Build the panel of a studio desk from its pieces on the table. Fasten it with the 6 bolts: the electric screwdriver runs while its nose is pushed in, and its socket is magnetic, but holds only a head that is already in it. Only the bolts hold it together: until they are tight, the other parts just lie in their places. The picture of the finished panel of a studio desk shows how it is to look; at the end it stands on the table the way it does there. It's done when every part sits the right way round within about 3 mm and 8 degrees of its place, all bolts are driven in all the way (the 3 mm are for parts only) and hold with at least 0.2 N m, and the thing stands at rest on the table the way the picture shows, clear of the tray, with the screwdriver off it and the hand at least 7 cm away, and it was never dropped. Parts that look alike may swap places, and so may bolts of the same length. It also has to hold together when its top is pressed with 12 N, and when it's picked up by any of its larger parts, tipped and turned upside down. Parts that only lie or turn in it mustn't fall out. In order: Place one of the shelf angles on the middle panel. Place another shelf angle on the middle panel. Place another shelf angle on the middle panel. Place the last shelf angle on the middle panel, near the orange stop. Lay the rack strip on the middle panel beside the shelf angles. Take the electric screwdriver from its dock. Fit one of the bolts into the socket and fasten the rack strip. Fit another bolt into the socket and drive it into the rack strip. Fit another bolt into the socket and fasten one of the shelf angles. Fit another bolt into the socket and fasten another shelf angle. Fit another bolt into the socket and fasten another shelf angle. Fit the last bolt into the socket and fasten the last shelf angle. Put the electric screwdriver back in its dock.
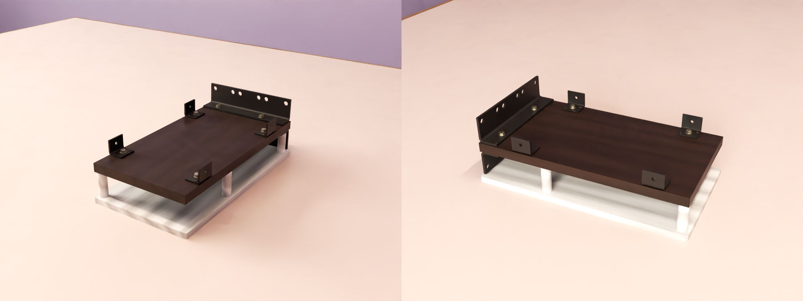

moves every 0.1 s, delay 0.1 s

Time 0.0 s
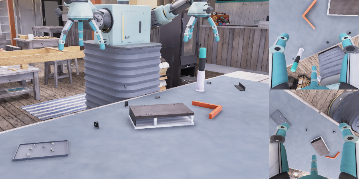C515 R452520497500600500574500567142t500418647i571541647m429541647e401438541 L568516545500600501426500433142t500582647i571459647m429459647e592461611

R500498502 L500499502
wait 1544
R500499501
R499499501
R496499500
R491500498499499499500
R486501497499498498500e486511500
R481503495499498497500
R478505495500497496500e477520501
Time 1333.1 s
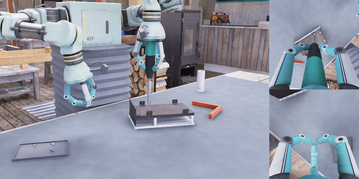C515 R457567463516598511443518420012t500486632i512507633m488507633e379500471 L514535478500600500401500484027t500522646i518489646m481489645e535476546

R450502467502528520500
R453503468501527519500 Li469519478
R457505471499524517500
R465510476499519514500
R472514482498513510500
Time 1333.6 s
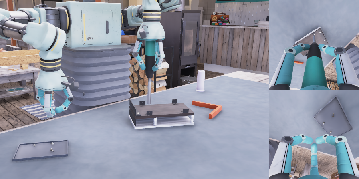C515 R435569447493599513412500453011t500487632i511507633m489507633e377497472 L514535478500600500401500484027t500522646i518489646m481489645e535476546

R480519488499508506500
R485521492499504503500
R488523493499502502500
R489523494
R491521494
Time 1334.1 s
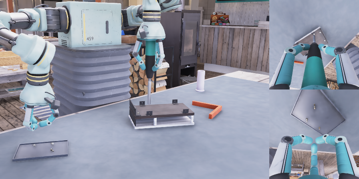C515 R425577441485598514407491465011t500487632i511507633m489507633e378500472 L514535478500600500401500484027t500522646i518489646m481489645e535476546

R493518495
R496512498
R498505500 Lm529519480
hold
hold
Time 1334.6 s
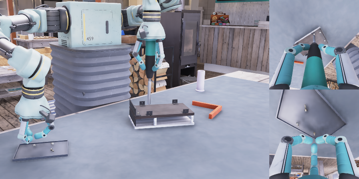C515 R422585438484598514407490465011t500487632i511507633m489507633e378504472 L514535478500600500401500484027t500522646i518489646m481489646e535476546

Lm529518479
hold
hold
hold
hold
hold
hold
hold
hold
hold
hold
hold
hold
hold
hold
Li470520478
hold
hold
hold
hold
hold
hold
hold
hold
hold
hold
hold
hold
hold
Lm529519479
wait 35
Lt500474486
hold
hold
hold
hold
hold
hold
hold
hold
hold
hold
hold
hold
hold
hold
hold
hold
hold
hold
hold
hold
hold
hold
hold
hold
hold
hold
R500500501500499500500
R500503500500497500500
R500507500500496500500
R500510500500495500500
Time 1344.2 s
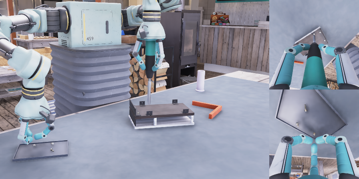C515 R422586438484598513407490464011t500487632i511507633m489507633e379504472 L514535478500600500401500484027t500522646i518490646m481490646e535476546

R500510500500496500500
R500508500500497500500
R500505501
hold
hold
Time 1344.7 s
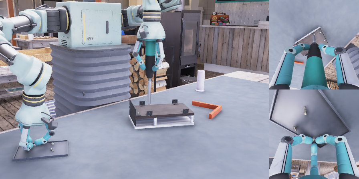C515 R422590438483598513409490459010t500487632i511507632m489507633e380506472 L514535478500600500401500484027t500522646i518490646m481490646e535476546

Rt500504500i497498500m503497500
Ri496498500m504497500
Rt500504500m504497500
Rt500504500i496498500m504498500
Rt500504500i496498500m504498500
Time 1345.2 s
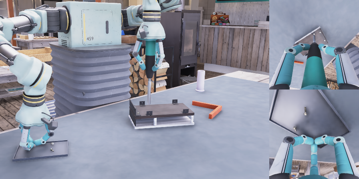C515 R422591437484598513409490459002t500491632i508505632m492505632e380506472 L514535478500600500401500484027t500522646i518490646m481490646e535476546

Rt500504500i496497500m504498500
Rt500501499i498498498m502498498
Rt500503496i495497495m505497495
Rt500504496i494496494m506496494
Ri495497496m505497496
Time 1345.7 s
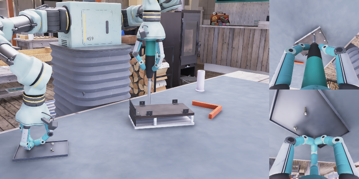C515 R422590437484598513409490459000t500492633i507504633m493504633e380506472 L514535478500600500401500484027t500522646i518490646m481490646e535476546

Rt500504498i495497497
hold
hold
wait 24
R499495502 L500497502500500501500
R500488502 L499496502
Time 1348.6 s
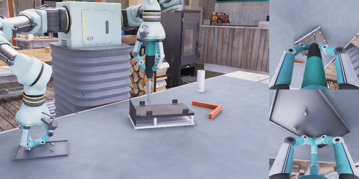C515 R422591437484598513409490459000t500492633i507504633m493504633e380506472 L514535478500600500401500484027t500522646i518490646m481490646e535476546

R503478504 L497494501500500502500
R507468507 L494492501500500502500
R516461513 L492490502499500503500
R525457519 L489488502499500504500
R535458524502497495500 L487485502499500506500
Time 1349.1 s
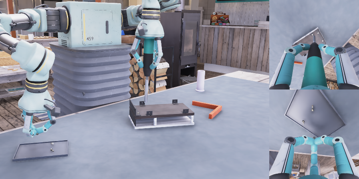C515 R425579440484598513409490459000t500492633i507504633m493504633e379501472 L511533478496600500401496484027t500522646i518490646m481490646e534475546

R540461526505492488500 L485483501500500507500
R540470527507487480500 L483480501499500507500m529519478
R538479527508484474500 L481479501499500507500
R535488526507482470500 L480478501499500508500
R534493524506481468500 L480479501499500508500
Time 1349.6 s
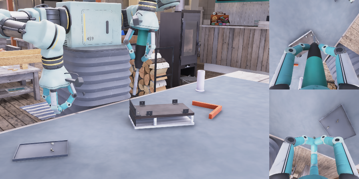C515 R443566451506598520418516445000t500492633i507504633m493504633e378497472 L504526477486599499402486484027t500522646i518490646m481490645e533473546

R533496523504481467500 L482481501499500508500
R531498523503482466500e484520507 L483482501499500508500
R530500522501483466500 L484486502500500507500
R530501521499484465500 L485490502500500506500
R531503522498485464500 L487499502500500504500
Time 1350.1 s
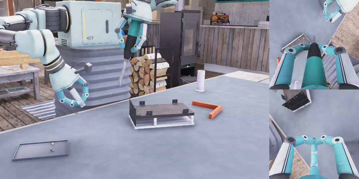C515 R459564461545584532455552428000t500492633i507504633m493504633e370505475 L495518477474597498405474484027t500522646i518490646m481490645e531471545

R530504522496486464500 L490505502499500503500
R531503522495488464500 L494509502
R531502523494490465500 L497509503
R527500520494492470500 L498507502
R520500515495495477500 L498504502
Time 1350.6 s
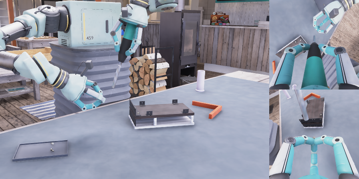C515 R474565471575552540502559419000t500492633i507504633m493504633e367519479 L492522476471596497406471484027t500522646i518490646m481490645e532474544

R512499509497498486500 L499501502
R505499505499499493500
hold
hold
hold
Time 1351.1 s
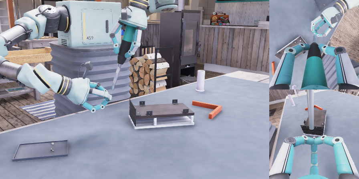C515 R478565474582540541514554417000t500492633i507504633m493504633e367527481 L491523476471596498406471484027t500522646i518490646m481490645e532475544

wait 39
Lm529520478
hold
hold
hold
hold
hold
hold
hold
hold
hold
hold
hold
hold
Lm530519478
hold
hold
hold
hold
hold
hold
hold
hold
hold
hold
hold
hold
hold
hold
hold
hold
hold
hold
hold
hold
hold
hold
hold
hold
hold
hold
hold
hold
hold
hold
hold
hold
hold
hold
Lm530520478
hold
hold
hold
hold
hold
hold
hold
hold
hold
hold
hold
hold
hold
hold
hold
hold
hold
L499500502
L497502500
L495506499
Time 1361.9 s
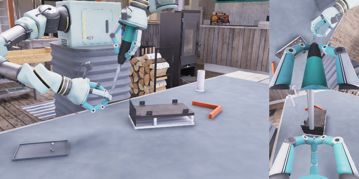C515 R478565474582540541514555417000t500492633i507504633m493504633e367527481 L491523476471596497406471484027t500522646i518490646m481490646e532475544

L495507497
L495507498
L496506498500500500500i471520479
hold
hold
